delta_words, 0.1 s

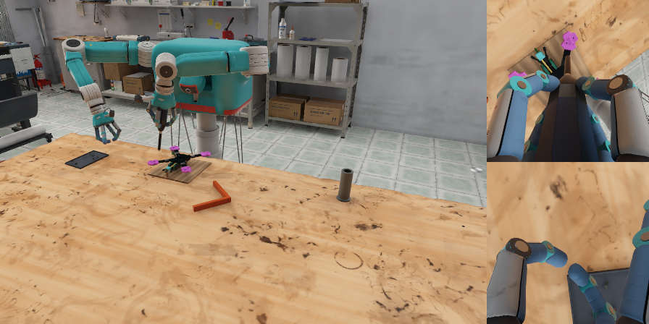R -551 559 1334, 33 92 -23, -94 29 -20, 7, tips 0 -10 111, 94 0 111, 0 10 111, -96 0 108. L -290 408 1159, -22 95 23, -96 -26 14, 27, tips 0 20 122, 21 0 122, 0 -21 122, -20 0 122. Base. Camera 635, 0 44 90, 100 0 0

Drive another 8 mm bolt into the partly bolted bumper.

R left 24 down 1 away 5 tipaway 8 cw 16 tipleft 2t500500500i502500497m500500500r500500500 L right 33 near 13 tipnear 8 cw 9 tipright 4 close 15t499474484i465502474m497536473r536502474 B500500500
